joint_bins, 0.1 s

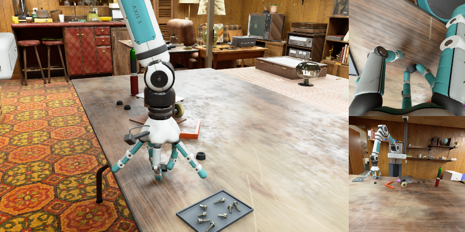R joints 25 51 110 -2 18 -83, 481 -200 28, -1 -1 -100, 51 86 -1, 48, tips 0 -31 146, 111 -36 131, 19 26 147, -19 26 147, -113 -37 129. Torso joints 755. Base. Camera 230 -858 437, 38 86 -35, 92 -40 0

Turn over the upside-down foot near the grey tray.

133 130 127 153 131 100 52 128 128 128 128 128 128 128 128 128 128 128 128 128 128 128 128 128 128 128
